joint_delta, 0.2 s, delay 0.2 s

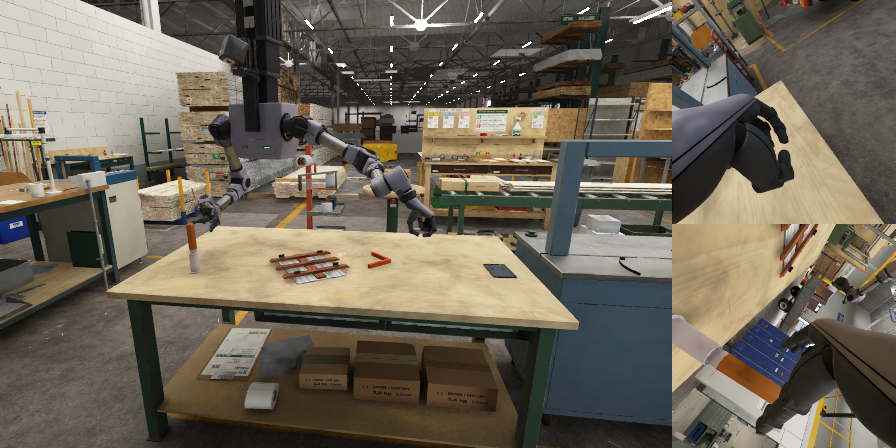R joints -35 5 108 -83 38 -12, 354 -137 958, 98 5 -17, -7 99 -11, 96, tips 15 -12 123, 26 102 126, 5 106 125, -16 106 122, -40 103 103. L joints 0 65 67 34 -69 91, 360 816 1005, 16 -5 -99, 17 -98 8, 1, tips 15 -35 108, 22 -58 109, 5 -43 75, -11 -40 66, -27 -38 59. Torso joints 553. Base. Camera 1625 968 1384, -91 -34 -26, -35 94 0

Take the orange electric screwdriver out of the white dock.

R534469360588528346500t500500500i501503499m500500500r500500500l500499500 L500500500500500499500t500500500i500500500m500500500r500500501l500500500 B500500500
